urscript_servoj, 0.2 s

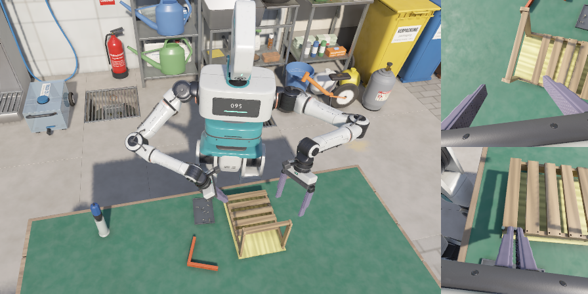R joints 46 42 -75 112 -103 60 -42, 330 -21 66, -12 56 -82, 98 21 0, 6. L joints 92 59 -83 113 -95 83 2, 489 234 280, 29 -12 -95, -77 -62 -16, 116. Torso joints 408. Base. Camera 1306 -53 1395, -71 0 -71, -5 100 4
servoj([0.7976, 0.7254, -1.3076, 1.9523, -1.7964, 1.0483, -0.7391]) # right
rq_move(243) # right
servoj([1.6111, 1.0278, -1.4433, 1.9808, -1.6624, 1.4425, 0.0383]) # left
rq_move(24) # left
set_torso([0.408])
set_base([0.000, 0.000, 0.0000])

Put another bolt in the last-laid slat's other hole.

servoj([0.7976, 0.7238, -1.3084, 1.9526, -1.7970, 1.0479, -0.7381]) # right
rq_move(213) # right
set_base([0.000, 0.000, 0.0003])
